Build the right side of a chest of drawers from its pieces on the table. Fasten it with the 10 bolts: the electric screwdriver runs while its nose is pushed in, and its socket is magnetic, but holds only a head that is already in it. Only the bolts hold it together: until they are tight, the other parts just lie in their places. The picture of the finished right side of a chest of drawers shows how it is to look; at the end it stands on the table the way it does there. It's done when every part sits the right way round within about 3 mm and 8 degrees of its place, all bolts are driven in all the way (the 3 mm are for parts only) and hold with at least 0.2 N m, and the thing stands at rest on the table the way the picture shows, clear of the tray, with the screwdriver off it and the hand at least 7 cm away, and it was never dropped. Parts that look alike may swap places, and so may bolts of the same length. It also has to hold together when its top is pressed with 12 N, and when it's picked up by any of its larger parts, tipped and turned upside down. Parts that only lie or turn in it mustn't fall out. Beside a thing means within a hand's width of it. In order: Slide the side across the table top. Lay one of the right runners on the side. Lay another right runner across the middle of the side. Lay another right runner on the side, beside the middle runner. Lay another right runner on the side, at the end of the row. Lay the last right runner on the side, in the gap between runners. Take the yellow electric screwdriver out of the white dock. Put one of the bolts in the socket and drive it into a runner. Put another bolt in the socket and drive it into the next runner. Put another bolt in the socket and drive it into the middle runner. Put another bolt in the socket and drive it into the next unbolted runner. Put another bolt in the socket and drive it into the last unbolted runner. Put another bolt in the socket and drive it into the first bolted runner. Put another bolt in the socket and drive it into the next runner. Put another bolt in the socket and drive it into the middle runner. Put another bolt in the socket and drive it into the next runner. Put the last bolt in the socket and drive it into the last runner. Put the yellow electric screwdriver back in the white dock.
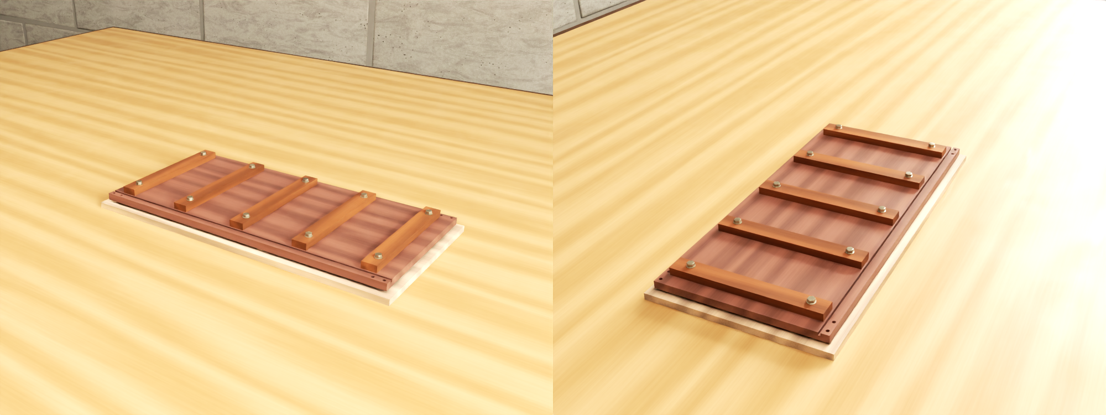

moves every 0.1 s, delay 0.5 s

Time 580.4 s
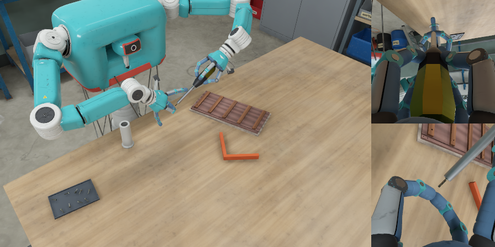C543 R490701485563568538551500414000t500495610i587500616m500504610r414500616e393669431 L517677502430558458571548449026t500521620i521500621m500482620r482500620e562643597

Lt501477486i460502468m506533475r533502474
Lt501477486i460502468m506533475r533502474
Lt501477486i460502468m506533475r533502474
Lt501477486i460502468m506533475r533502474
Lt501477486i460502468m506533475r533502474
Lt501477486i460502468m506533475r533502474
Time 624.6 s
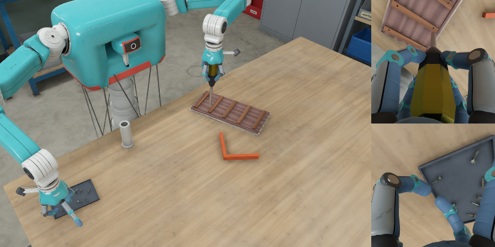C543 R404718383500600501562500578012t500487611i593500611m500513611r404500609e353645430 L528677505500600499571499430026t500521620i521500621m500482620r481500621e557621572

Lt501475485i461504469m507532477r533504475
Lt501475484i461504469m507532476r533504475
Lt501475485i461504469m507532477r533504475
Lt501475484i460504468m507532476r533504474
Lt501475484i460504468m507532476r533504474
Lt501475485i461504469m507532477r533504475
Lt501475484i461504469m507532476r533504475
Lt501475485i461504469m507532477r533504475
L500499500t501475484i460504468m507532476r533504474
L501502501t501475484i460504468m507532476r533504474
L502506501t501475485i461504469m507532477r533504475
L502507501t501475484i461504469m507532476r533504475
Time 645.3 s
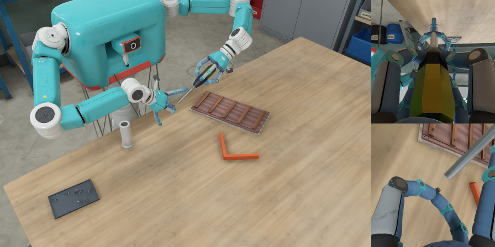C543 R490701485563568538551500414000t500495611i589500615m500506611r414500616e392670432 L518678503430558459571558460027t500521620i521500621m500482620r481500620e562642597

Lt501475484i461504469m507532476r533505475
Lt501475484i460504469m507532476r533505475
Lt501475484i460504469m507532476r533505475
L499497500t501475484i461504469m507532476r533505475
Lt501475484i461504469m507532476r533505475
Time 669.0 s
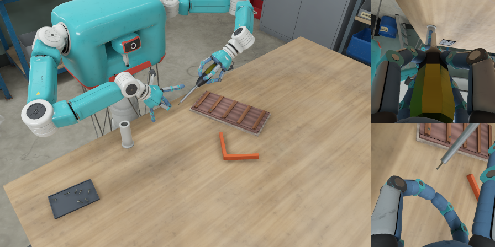C543 R485691481562570537545508411001t500493610i588500615m500507610r409500613e389665430 L521677504430558459570566474027t500521620i521500621m500482620r481500620e562640598

R478497470517532519500 L506493496501506486500t501475484i460505468m506532476r532506476
R478498470517533519500 L506492495501506486500t501475484i461505468m506532476r532506476
R478498471516534519500 L506493496501506487500t501475484i460505468m506532476r532506476
R479497471515535519500 L506493496501507487500t501475484i460505468m506532476r532506476
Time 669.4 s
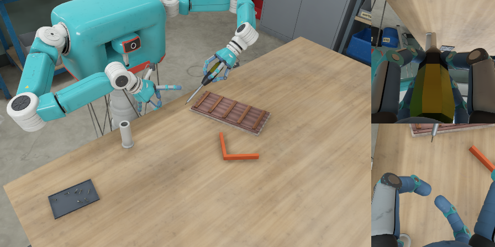C543 R478681471556575534510535407012t500487611i595500609m500512611r406500611e383656427 L526677505435565461576558471027t500521620i521500621m500482620r481500620e562638599

R479497472514535518500 L506493496502507487500t501475484i460505468m506532476r532506476
R478497473513536517500e485484501 L506493496502507487500t501475484i460505468m506532476r532506476
R478498472512536516500 L506493496502508488500t501475484i460505468m506532476r532506476
R479498471511537516500 L507492496502508488500t501475484i460505468m506532476r532506476
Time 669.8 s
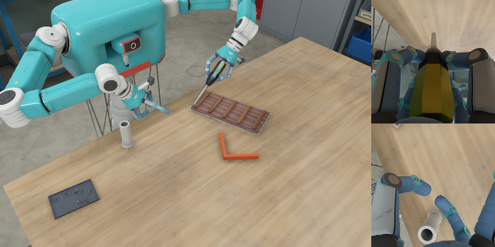C543 R468681458548583529455552427012t500487611i596500608m500513611r407500611e374650426 L530675503446578468583543465027t500521620i521500621m500482620r481500620e562633594

R479499470511538516500 L507494495503508488500t501475484i460505468m506532476r532506476
R479499471510538515500 L507493496503508488500t501475484i460505468m506532476r532506476
R479498472508538514500 L506492496503508488500t501475484i460505468m506532476r532506476
R479498473507539514500 L506492496504508488500t501475484i460505468m506532476r532506476
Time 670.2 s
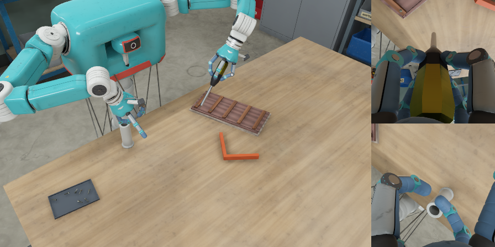C543 R460681447541588524418547467012t500487611i596500608m500513611r407500611e367644426 L532674502457587474586530458027t500521620i521500621m500482620r481500620e561629588

R479503472507539513500 L506494496504508488500t501475484i460505468m506532476r532506476
R479509470506539513500 L506494496504508489500t501475484i460505468m506532476r532506476
R479517471504540512500 L506493496505509489500t501475484i460505468m506532476r532506476
R479523472503540511500 L505494497505509490500t501475484i460505468m506532476r532506476
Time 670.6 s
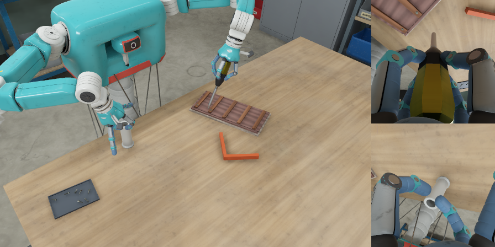C543 R450681433530594518408524531012t500487611i596500608m500513611r407500611e362639427 L537672499473595483584515447027t500521620i521500621m500482620r481500620e560625581

R479529472503541511500 L504497497504507491500t501475484i460505468m506532476r532506476
R479531470502541510500 L504499498504505493500t501475484i460505468m506532476r532506476
R479532470500541510500 L502503499503503495500t501475484i460505468m506532476r532506476
R478532471499540509500e502507499 L501505500501502497500t501475484i460505468m506532476r532506476
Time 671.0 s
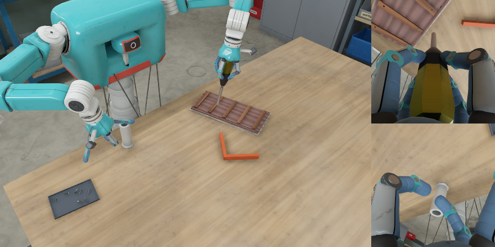C543 R441683420520597513438503578012t500487611i596500608m500513611r407500611e359636428 L540670498488599492578505438027t500521620i521500621m500482620r481500620e558621575

R480531474498538508500 L500507500t501475484i460505468m506532476r532506476
R482529476498534506500 L500507501t501475484i460505468m506532476r532506476
R486528481498526504500 L499506500t501475484i460505468m506532476r532506476
R491525488498517503500 L499506501t501475484i460505468m506532476r532506476
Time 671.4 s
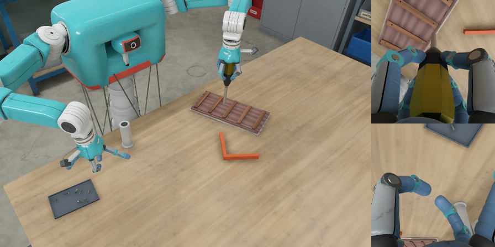C543 R432696407511599507494494600012t500487611i596500608m500513611r407500611e358639428 L542670496499600499572500431027t500521620i521500621m500482620r481500620e555619569

R496518494499509502500 L499504501t501475484i460505468m506532476r532506476
R499510498 L499502501t501475484i460505468m506532476r532506476
R499503500 Lt501475484i460505468m506532476r532506476
Lt501475484i460505468m506532476r532506476
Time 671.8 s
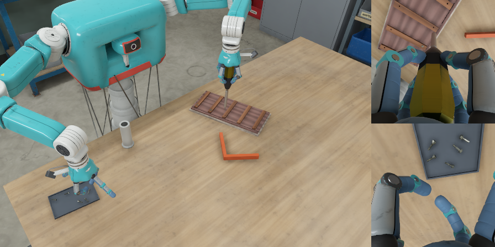C543 R424711396502600502546497589012t500487611i596500608m500513611r407500611e359643428 L543674496501600499571499430027t500521620i521500621m500482620r481500620e555621568

Lt501475484i460505468m506532476r532506476
Lt501475484i460505468m506532476r532506476
Lt501475484i460505468m506532476r532506476
Lt501475484i460505468m506532476r532506476
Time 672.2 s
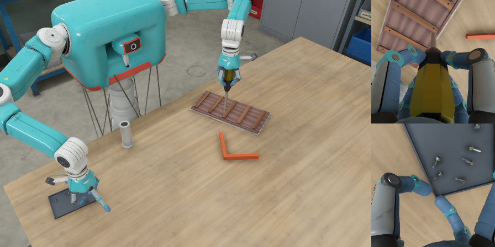C543 R423718393500600501556500583012t500487611i596500608m500513611r407500611e361647427 L542677496501600499571499430027t500521620i521500621m500482620r481500620e556623568

Lt501475484i460505468m506532476r532506476
Lt501475484i460505468m506532476r532506476
Lt501475484i460505468m506532476r532506476
Lt501475484i460505468m506532476r532506476
Lt501475484i460505468m506532476r532506476
Lt501475484i460505468m506532476r532506476
Lt501475484i460505468m506532476r532506476
Lt501475484i460505468m506532476r532506476
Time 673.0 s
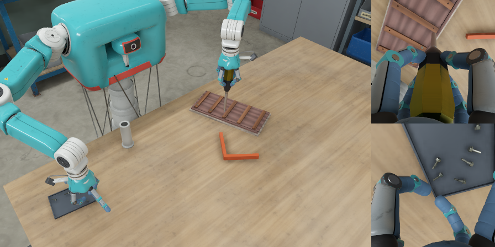C543 R423718393500600501556500583012t500487611i596500608m500513611r407500611e361647427 L542677496501600499571499430027t500521620i521500621m500482620r481500620e556623568

Lt501475484i460505468m506532476r532506476
Lt501475484i460505468m506532476r532506476
Lt501475484i460505468m506532476r532506476
Lt501475484i460505468m506532476r532506476
Lt501475484i460505468m506532476r532506476
L500498501t501475484i460505468m506532476r532506476
L501501501t501475484i460505468m506532476r532506476
L502505501t501475484i460505468m506532476r532506476
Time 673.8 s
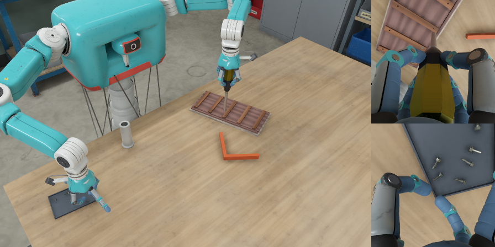C543 R423718393500600501556500583012t500487611i596500608m500513611r407500611e361647427 L542677496501600499571499430027t500521620i521500621m500482620r481500620e556623568

L502507501t501475484i460505468m506532476r532506476
L502507501t501475484i460505468m506532476r532506476
L501505501t501475484i460505468m506532476r532506476
L500502501t501475484i460505468m506532476r532506476
Lt501475484i460505468m506532476r532506476
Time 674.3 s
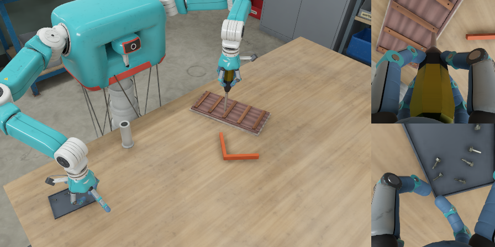C543 R423718393500600501556500583012t500487611i596500608m500513611r407500611e361647427 L543678496501600499571499430027t500521620i521500621m500482620r481500620e556623568

L499498501t501475484i460505468m506532476r532506476
Lt501475484i460505468m506532476r532506476
Lt501475484i460505468m506532476r532506476
Lt501475484i460505468m506532476r532506476
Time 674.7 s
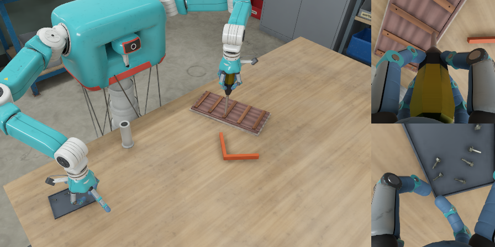C543 R423718393500600501556500583012t500487611i596500608m500513611r407500611e361647427 L544681496501600499571499430027t500521620i521500621m500482620r481500620e556625568

Lt501475484i460505468m506532476r532506476
Lt501475484i460505468m506532476r532506476
Lt501475484i460505468m506532476r532506476
Lt501475484i460505468m506532476r532506476
Lt501475484i460505468m506532476r532506476
Lt501475484i460505468m506532476r532506476
Lt501475484i460505468m506532476r532506476
Lt501475484i460505468m506532476r532506476
L499499501t501475484i460505468m506532476r532506476
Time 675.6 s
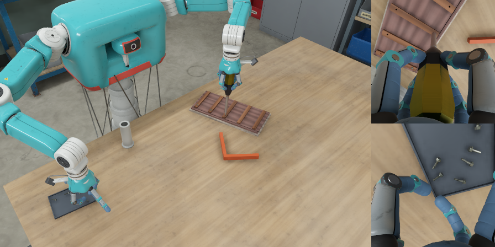C543 R423718393500600501556500583012t500487611i596500608m500513611r407500611e361647427 L544682496501600499571499430027t500521620i521500621m500482620r481500620e556625568

Lt501475484i460505468m506532476r532506476
L499500501t501475484i460505467m506532475r532506476
L499500500t501475484i460505468m506532476r532506476
L499501500t501475484i460505468m506532476r532506476
L499501501t501475484i460505468m506532476r533506476
L499502501t501475484i460505468m506532476r532506476
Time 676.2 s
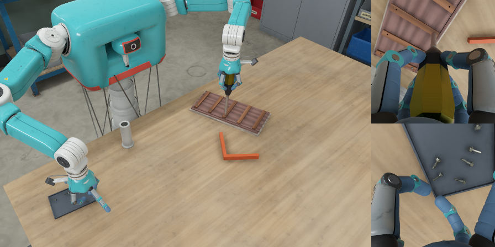C543 R423718393500600501556500583012t500487611i596500608m500513611r407500611e361647427 L544682496501600499571499430027t500521620i521500621m500482620r481500620e556625568

L499501501t501475485i460505468m506532476r532506476
Lt501475485i460505468m506532476r532506476
L500498501t501475484i460505468m506532476r533506476
Lt501475484i460505468m506532476r533506476
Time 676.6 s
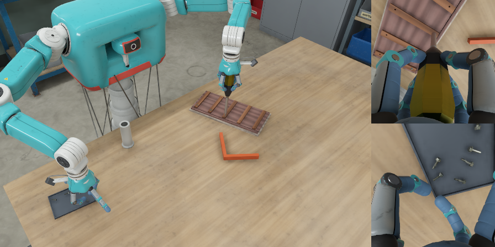C543 R423718393500600501556500583012t500487611i596500608m500513611r407500611e361647427 L544683496501600499571499430027t500521620i521500621m500482620r481500620e556626568

Lt501475484i460505468m506532476r533506476
Lt501475484i460505467m506532475r533506475
Lt501475484i460505467m506532475r533506475
Lt501475484i460505468m506532475r533506476
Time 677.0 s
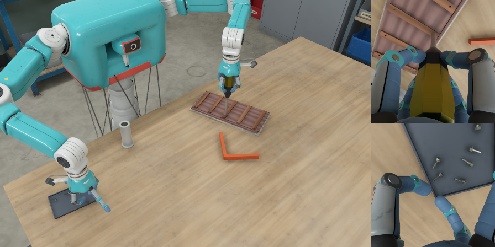C543 R423718393500600501556500583012t500487611i596500608m500513611r407500611e361647427 L544684496501600499571499430027t500521620i521500621m500482620r481500620e556627568

Lt501475484i461505468m506532475r533506476
Lt501475485i460505468m506532476r533506476
Lt501475484i460505467m506532475r533506475
Lt501475484i460505467m506532475r533506475
L499499501t501475484i460505468m506532475r533506476
L499502501t501475484i461505468m506532475r533506476
L499504501t501475485i460505468m506532476r533506476
R500499501 L499506501t501475484i460505468m506532476r533506476
Lt501475484i461505468m506532476r533506476
Lt501475485i461505469m506532476r533506476
L500503501t501475485i461505469m506532476r533506476
L500504501t501475485i461505469m506532476r533506476
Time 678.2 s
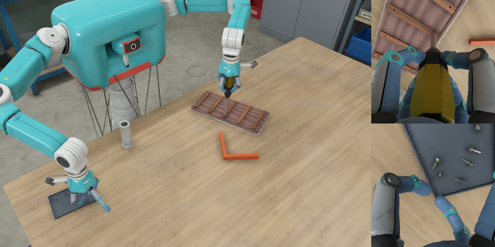C543 R423718393500600501556500583012t500487611i596500608m500513611r407500611e361647427 L544685496501600499571499430027t500521620i521500621m500482620r481500620e556627568

Lt501475484i461505468m506532475r533506475
Lt501475484i461505468m506532475r533506475
Lt501475484i461505469m506532476r533506476
Lt501475485i461505470m506532476r533506476
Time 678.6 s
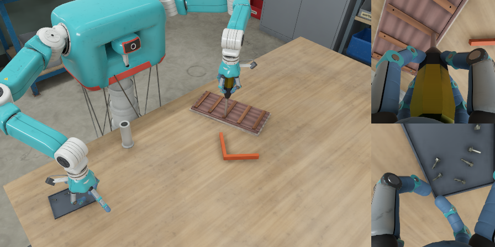C543 R423718393500600501556500583012t500487611i596500608m500513611r407500611e361647427 L544686496501600499571499430027t500521620i521500621m500482620r481500620e557627568

Lt501475484i461505469m506532476r533506476e501508500
Lt501475484i461505469m506532476r533506476
L500504501t501475484i461505469m506532476r533506476
Lt501475484i461505469m506532476r533506476
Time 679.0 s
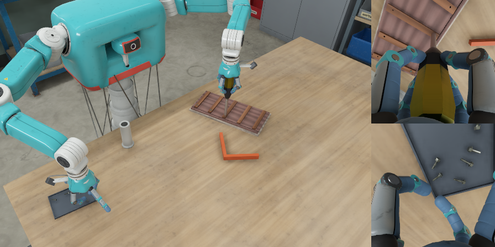C543 R423718393500600501556500583012t500487611i596500608m500513611r407500611e361647427 L544686496501600499571499430027t500521620i521500621m500482620r481500620e557627568

Lt501475484i461505469m506532476r533506476
Lt501475484i461505469m506532476r533506476
L499504501t501475484i461505469m506532476r533506476
Lt501475484i461505469m506532476r533506476
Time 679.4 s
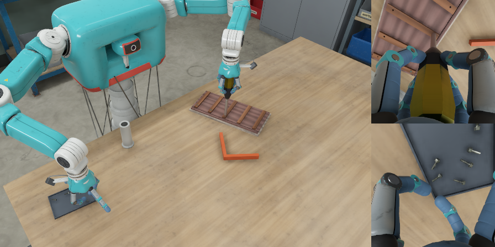C543 R423718393500600501556500583012t500487611i596500608m500513611r407500611e361648427 L544686496501600499571499430027t500521620i521500621m500482620r481500620e557629568

Lt501475485i461505470m506532476r533506476
Lt501475485i461505470m506532476r533506476
L500504501t501475484i461505469m506532476r533506476
Lt501475484i461505469m506532476r533506476
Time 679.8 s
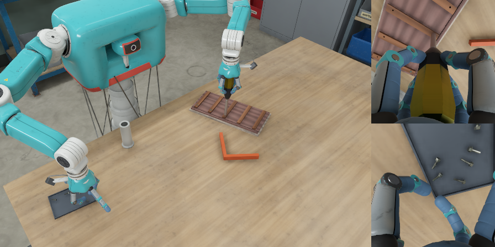C543 R423718393500600501556500583012t500487611i596500608m500513611r407500611e361648427 L544686496501600499571499430027t500521620i521500621m500482620r481500620e557629568

Lt501475484i461505469m506532476r533506476
Lt501475485i461505470m506532476r533506476
Lt501475485i461505470m506532476r533506476
L500504501t501475484i461505469m506532476r533506476
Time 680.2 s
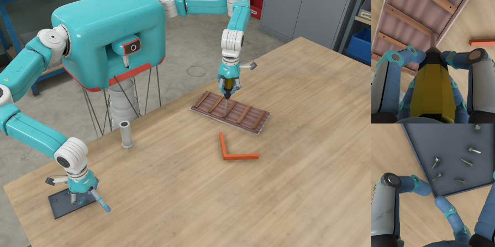C543 R423718393500600501556500583012t500487611i596500608m500513611r407500611e361648427 L544686496501600499571499430027t500521620i521500621m500482620r481500620e557629568

Lt501475484i461505469m506532476r533506476
Lt501475484i461505469m506532476r533506476
Lt501475485i461505470m506532476r533506476
L499504501t501475485i461505470m506532476r533506476
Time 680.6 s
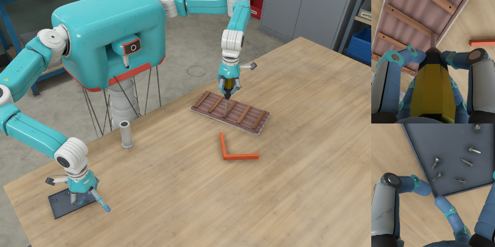C543 R423718393500600501556500583012t500487611i596500608m500513611r407500611e361648427 L544686496501600499571499430027t500521620i521500621m500482620r481500620e557629568

Lt501475484i461505469m506532476r533506476
Lt501475484i461505469m506532476r533506476
Lt501475484i461505469m506532476r533506475
L500504501t501475485i461505470m506532476r533506476
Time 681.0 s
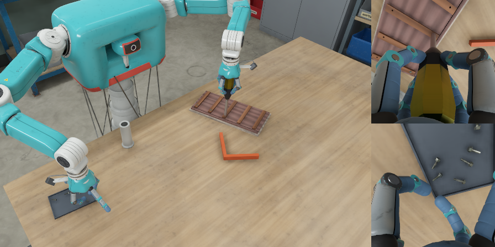C543 R423718393500600501556500583012t500487611i596500608m500513611r407500611e361648427 L544687496501600499571499430027t500521620i521500621m500482620r481500620e557629568

Lt501475485i461505470m506532476r533506476
Lt501475484i461505469m506532476r533506475
Lt501475484i461505469m506532476r533506476
L499504502t501475484i461505469m506532476r533506475
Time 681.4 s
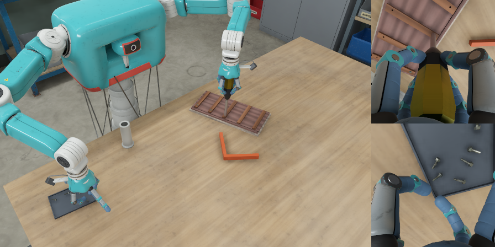C543 R423718393500600501556500583012t500487611i596500608m500513611r407500611e361648427 L544687496501600499571499430027t500521620i521500621m500482620r481500620e557629568

Lt501475484i461505469m506532476r533506475
L500504501t501475485i461505470m506532476r533506476
Lt501475485i461505470m506532476r533506476
Lt501475484i461505469m506532476r533506475
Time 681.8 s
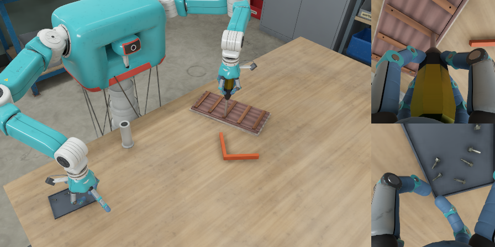C543 R423718393500600501556500583012t500487611i596500608m500513611r407500611e361648427 L544687496501600499571499430027t500521620i521500621m500482620r481500620e557629568

R499501501 Lt501475484i461505469m506532476r533506475
R498503502 Lt501475484i462505470m506532476r533506475
R498504502 Lt501475484i461505470m506532476r533506475
R498504502 Lt501475484i461505469m506532476r533506475
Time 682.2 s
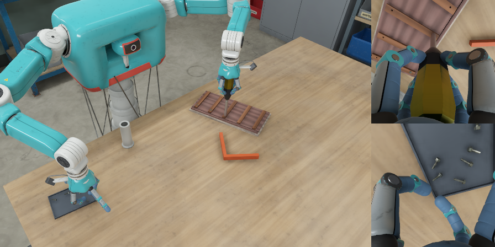C543 R423718393500600501556500583012t500487611i596500608m500513611r407500611e361648427 L544687496501600499571499430027t500521620i521500621m500482620r481500620e557629568

R498504502 L500505502t501475484i461505469m506532476r533506475
R498504502 Lt501475485i461505470m506532476r533506476
R498504502 Lt501475484i461505470m506532476r533506475
R499504502 L500504501t501475484i461505470m506532476r533506476
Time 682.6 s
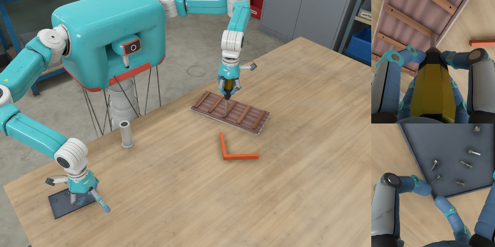C543 R422719393500600501556500583012t500487611i596500608m500513611r407500611e361648427 L544687496501600499571499430027t500521620i521500621m500481620r481500620e557629568

R500504501 Lt501475484i461505469m506532476r533506475
R500504500 Lt501475484i461505469m506532476r533506475
R500503500 Lt501475485i461505470m506532476r533506476
R500502501 Lt501475485i461505470m506532476r533506476
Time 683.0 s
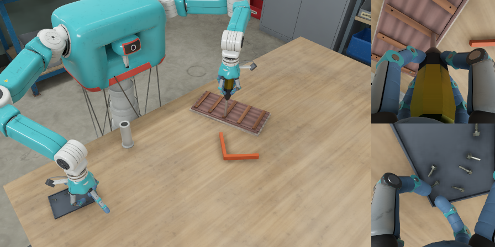C543 R421722394500600501556500583012t500487611i596500608m500513611r407500611e360649428 L544687496501600499571499430027t500521620i521500621m500481620r481500620e557630568

R501501502 Lt501475485i461505470m506532476r533506476
R502501503 Lt501475484i461505469m506532476r533506475
R503500503 Lt501475484i461505469m506532476r533506475
R502500503 Lt501475485i461505470m506532476r533506476
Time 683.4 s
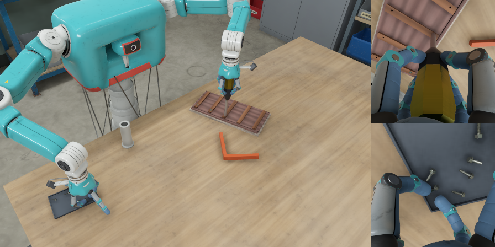C543 R421724394500600501556500583012t500487611i596500608m500513611r407500611e360650428 L544687496501600499571499430027t500521620i521500621m500481620r481500620e557630568

Rt500501500m500499500 L499505501t501475485i461505470m506532476r533506476
Rt500505500m500496500 Lt501475485i461505470m506532476r533506476
Rm500496501 Lt501475484i461505470m506532476r533506475
Rt500505500 Lt501475484i461505470m506532476r533506475
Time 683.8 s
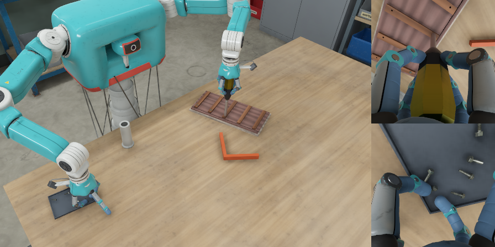C543 R422725395500600500556500583012t500488611i596500608m500512611r407500611e360651428 L544687496501600499571499430027t500521620i521500621m500481620r481500620e557630568

Rt500505500m500496500 Lt501475484i461505470m506532476r533506475
Rt500504500m500495500 Lt501475484i461505470m506532476r533506475
Rt500503500 Lt501475484i461505470m506532476r533506475
Rt500501499i499500501m500498498r498500498 Lt501475484i461505470m506532476r533506475
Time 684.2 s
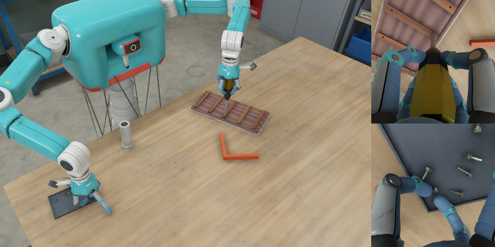C543 R422725396500600500556500583007t500490611i596500608m500511611r407500611e360651428 L543687496501600499571498430027t500521620i521500621m500481620r481500620e557630568

Rt500503497i495500504m500496496r500500499 L500505501i461505470m506532476r533506476
Rr502500502 Lt501475484i461505470m505532476r533506475
Rt500503498i495500504m500494497r503500502 Lt501475484i461505470m505532476r533506475
Ri495500504r502500502 Lt501475484i461505470m505532476r533506475
